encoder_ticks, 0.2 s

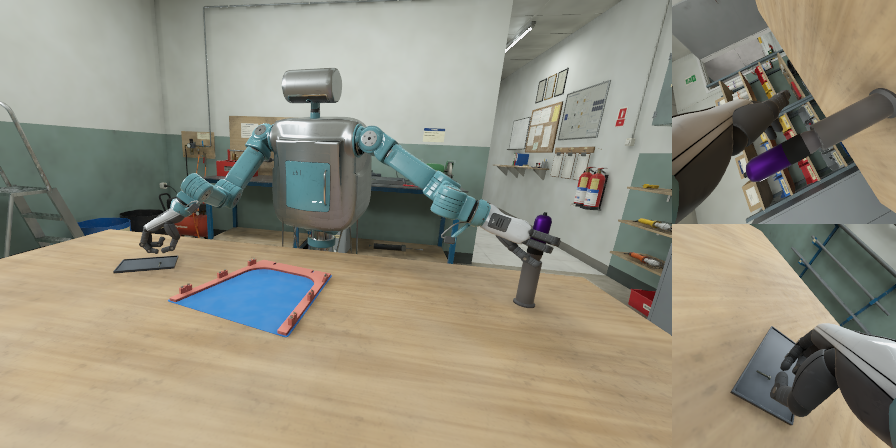R joints 48 9 -31 78 -9 -93 74, 626 -213 31, 7 5 -100, 64 -77 1, 0, tips 18 37 106, 19 57 108, 7 43 74. L joints 20 60 -4 83 -14 -93 12, 360 745 160, -67 66 -35, -70 -72 -2, 0, tips 64 -95 80, 23 -81 105, 5 -84 111. Torso joints 249. Base. Camera 1188 598 353, -89 -40 -24, -42 91 4
2598,2154,1692,2936,1942,988,2893,0,18,37,106,19,57,108,7,43,74,2273,2732,2003,2992,1885,986,2181,0,64,-95,80,23,-81,105,5,-84,111,249,0,0,2048

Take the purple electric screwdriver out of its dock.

2599,2154,1691,2936,1942,988,2893,0,17,36,106,18,58,107,6,43,75,2215,2753,2045,2995,1909,1010,2194,0,64,-95,80,23,-81,104,5,-83,111,249,0,0,2048
